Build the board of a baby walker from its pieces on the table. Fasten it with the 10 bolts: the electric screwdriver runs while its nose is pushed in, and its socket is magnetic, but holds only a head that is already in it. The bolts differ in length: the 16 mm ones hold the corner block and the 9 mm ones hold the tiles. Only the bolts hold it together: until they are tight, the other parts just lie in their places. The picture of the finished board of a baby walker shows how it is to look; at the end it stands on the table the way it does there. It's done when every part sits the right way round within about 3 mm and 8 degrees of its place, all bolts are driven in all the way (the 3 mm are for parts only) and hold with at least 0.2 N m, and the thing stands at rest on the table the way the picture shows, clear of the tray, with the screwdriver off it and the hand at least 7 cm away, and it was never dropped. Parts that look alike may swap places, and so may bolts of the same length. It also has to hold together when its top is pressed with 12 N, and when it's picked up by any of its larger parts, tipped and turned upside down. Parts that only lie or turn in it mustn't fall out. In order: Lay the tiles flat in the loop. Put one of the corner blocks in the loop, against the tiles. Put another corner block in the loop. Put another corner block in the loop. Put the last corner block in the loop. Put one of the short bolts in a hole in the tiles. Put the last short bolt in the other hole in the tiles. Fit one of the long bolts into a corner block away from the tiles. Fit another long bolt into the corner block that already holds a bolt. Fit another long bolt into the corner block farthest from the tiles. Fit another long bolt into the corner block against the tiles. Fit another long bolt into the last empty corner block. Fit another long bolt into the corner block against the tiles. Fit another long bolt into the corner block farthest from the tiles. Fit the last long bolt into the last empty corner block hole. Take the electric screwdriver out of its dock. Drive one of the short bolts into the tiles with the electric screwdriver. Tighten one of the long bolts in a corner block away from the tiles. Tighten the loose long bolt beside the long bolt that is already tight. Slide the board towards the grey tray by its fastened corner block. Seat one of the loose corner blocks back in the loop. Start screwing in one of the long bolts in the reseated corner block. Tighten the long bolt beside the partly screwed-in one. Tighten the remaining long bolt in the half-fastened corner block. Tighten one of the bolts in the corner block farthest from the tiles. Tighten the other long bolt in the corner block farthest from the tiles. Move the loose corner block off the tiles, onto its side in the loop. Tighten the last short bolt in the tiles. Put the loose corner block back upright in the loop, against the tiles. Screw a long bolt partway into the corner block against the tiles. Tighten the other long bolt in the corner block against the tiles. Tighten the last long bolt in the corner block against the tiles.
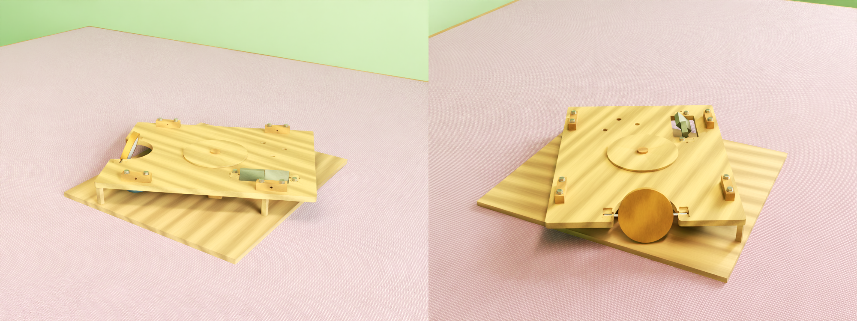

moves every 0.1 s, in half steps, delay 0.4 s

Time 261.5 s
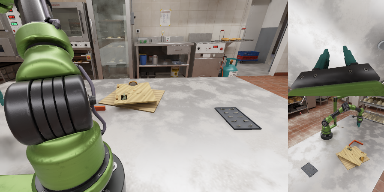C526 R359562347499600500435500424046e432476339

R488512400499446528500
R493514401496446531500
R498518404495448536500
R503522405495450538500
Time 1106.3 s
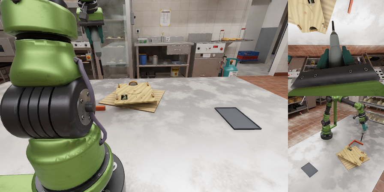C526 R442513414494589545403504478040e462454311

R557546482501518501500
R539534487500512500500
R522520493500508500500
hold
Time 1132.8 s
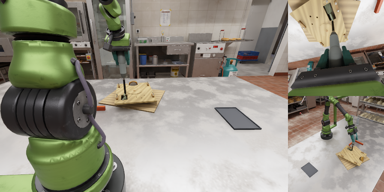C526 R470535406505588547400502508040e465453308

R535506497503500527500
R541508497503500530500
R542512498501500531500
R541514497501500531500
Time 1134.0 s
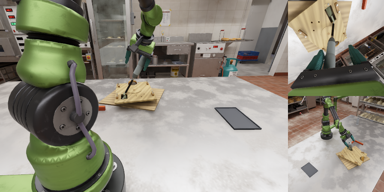C526 R486537405472582550407463508063e476455312

hold
hold
hold
hold
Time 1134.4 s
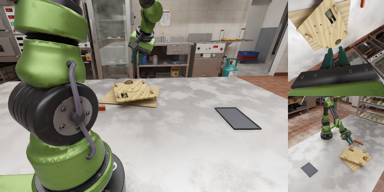C526 R485536405471582550407463508020e475454311

hold
hold
hold
hold
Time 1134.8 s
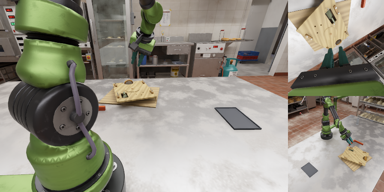C526 R485536405471582550407463507020e475455311

hold
hold
hold
hold
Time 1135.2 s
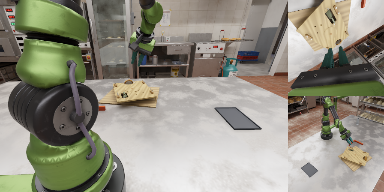C526 R485536405471582550407463507020e475455311

hold
hold
hold
hold
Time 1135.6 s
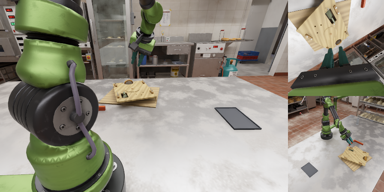C526 R485536405471582550407463507020e475455311

hold
hold
hold
hold
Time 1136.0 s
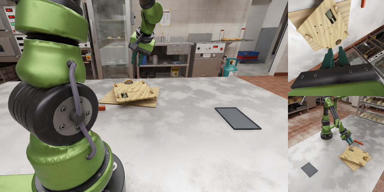C526 R485536405471582550407463507020e475455311

hold
hold
hold
hold
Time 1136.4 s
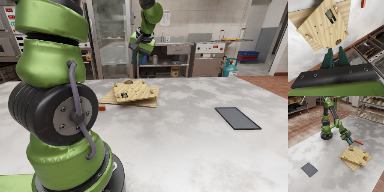C526 R485536405471582550407463507020e475455311

hold
hold
hold
hold
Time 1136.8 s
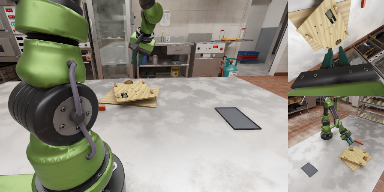C526 R485536405471582550407463507020e475455311

hold
hold
hold
hold
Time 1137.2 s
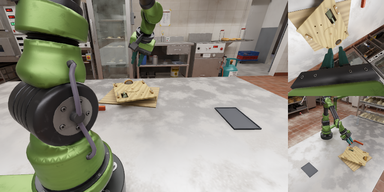C526 R485536405471582550407463507020e475455311

hold
hold
hold
hold
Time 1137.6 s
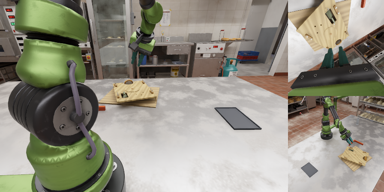C526 R485536405471582550407463507020e475455311

hold
hold
hold
hold
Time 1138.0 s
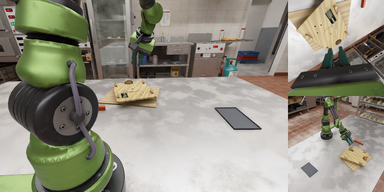C526 R485536405471582550407463507020e475455311

hold
hold
hold
hold
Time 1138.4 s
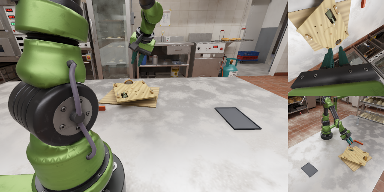C526 R485536405471582550407463507020e475455311

hold
hold
hold
hold
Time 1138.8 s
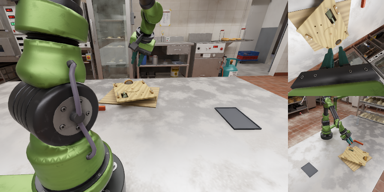C526 R485536405471582550407463507020e475455311

hold
hold
hold
hold
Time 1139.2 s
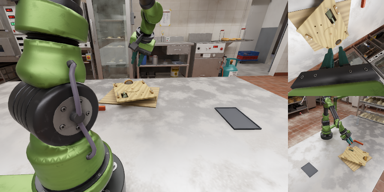C526 R485536405471582550407463507020e475455311

hold
hold
hold
hold
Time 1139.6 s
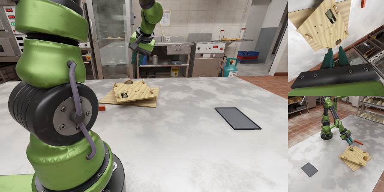C526 R485536405471582550407463507020e475455311

hold
hold
hold
hold
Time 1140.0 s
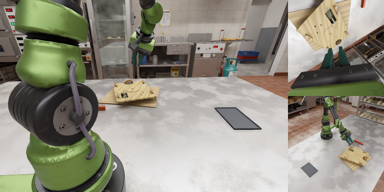C526 R485536405471582550407463507020e475455311

hold
hold
hold
hold
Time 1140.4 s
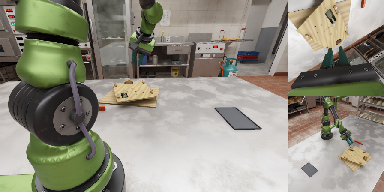C526 R485536405471582550407463507020e475455311

hold
hold
hold
hold
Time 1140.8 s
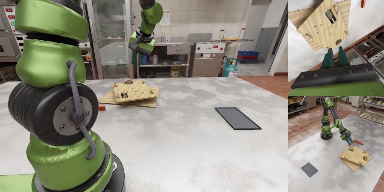C526 R485536405471582550407463507020e475455311

hold
hold
hold
hold
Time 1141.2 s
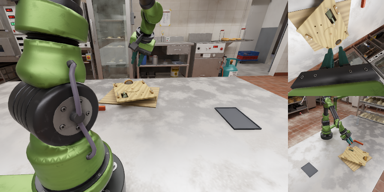C526 R485536405471582550407463507020e475455311

hold
hold
hold
hold
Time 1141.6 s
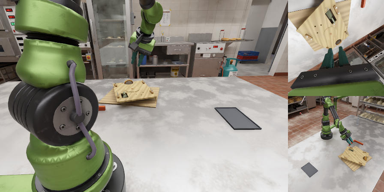C526 R485536405471582550407463507020e475455311

hold
hold
hold
hold
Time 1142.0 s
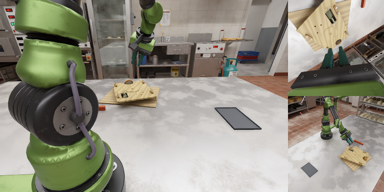C526 R485536405471582550407463507020e475455311

hold
hold
hold
hold
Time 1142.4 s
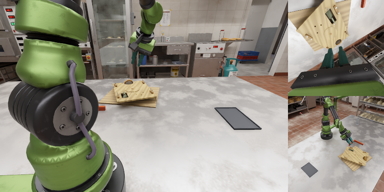C526 R485536405471582550407463507020e475455311

hold
hold
hold
hold
